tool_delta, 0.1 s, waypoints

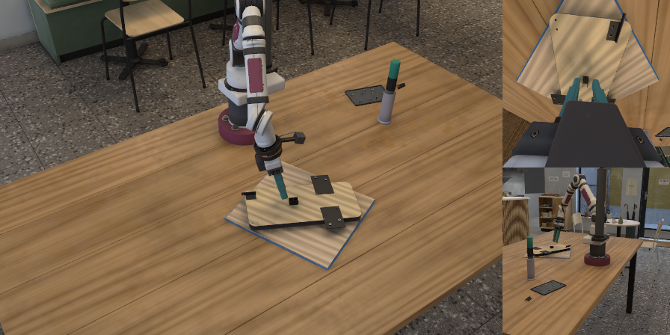R 80 964 1024, 26 96 3, -11 0 99, 24. Camera 1045, 0 65 76, 100 0 0

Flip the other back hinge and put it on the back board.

R499500498
